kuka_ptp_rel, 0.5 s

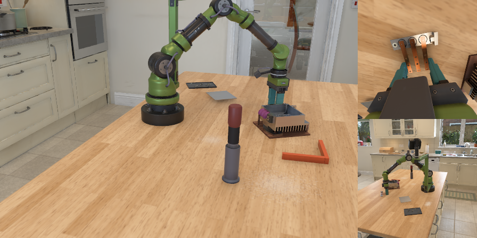R joints -41 45 -13 87 -3 59 -22, 413 259 20, -1 0 -100, 49 -87 0, 56. Camera 464 -1164 485, -30 88 -36, 95 32 0

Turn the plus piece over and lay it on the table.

PTP_REL {A1 -0.01, A2 0.07, A3 0.00, A4 -0.03, A5 -0.02, A6 0.05, A7 0.01}
GRIP(71.1)
